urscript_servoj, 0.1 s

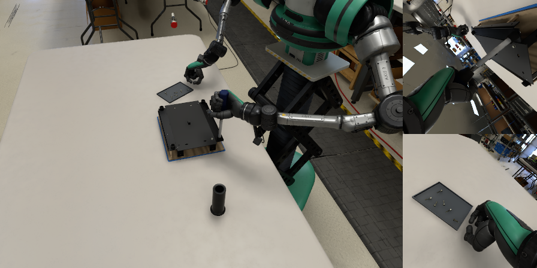R joints -9 68 -36 127 4 -79 131, 315 -326 16, 17 12 -98, 43 -90 -4, 0, tips 18 37 107, 19 57 108, 6 43 74, -10 40 66, -21 39 60. L joints 24 57 -50 112 -34 18 -11, 475 66 197, 89 -44 -7, 45 89 13, 0, tips 35 -64 103, 20 -38 67, 5 -37 67, -9 -33 63, -22 -31 60. Torso joints 310. Base. Camera 865 750 819, -36 -64 -68, -88 48 1
servoj([-0.1598, 1.1908, -0.6340, 2.2147, 0.0616, -1.3806, 2.2822]) # right
rq_move(255) # right
set_thumb([0.018, 0.037, 0.107]) # right
set_index([0.019, 0.057, 0.108]) # right
set_middle([0.006, 0.043, 0.074]) # right
set_ring([-0.010, 0.040, 0.066]) # right
set_little([-0.021, 0.039, 0.060]) # right
servoj([0.4112, 1.0005, -0.8724, 1.9591, -0.5895, 0.3111, -0.1888]) # left
rq_move(255) # left
set_thumb([0.035, -0.064, 0.103]) # left
set_index([0.020, -0.038, 0.067]) # left
set_middle([0.005, -0.037, 0.067]) # left
set_ring([-0.009, -0.033, 0.063]) # left
set_little([-0.022, -0.031, 0.060]) # left
set_torso([0.310])
set_base([0.000, 0.000, 0.0000])

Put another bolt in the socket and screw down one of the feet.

set_thumb([0.017, 0.037, 0.107]) # right
set_index([0.018, 0.057, 0.108]) # right
servoj([0.4043, 1.0028, -0.8683, 1.9602, -0.5859, 0.3128, -0.1920]) # left
set_thumb([0.035, -0.065, 0.102]) # left
set_index([0.020, -0.045, 0.058]) # left
set_middle([0.005, -0.046, 0.059]) # left
set_ring([-0.010, -0.043, 0.053]) # left
set_little([-0.023, -0.042, 0.047]) # left
set_base([0.000, 0.000, -0.0002])
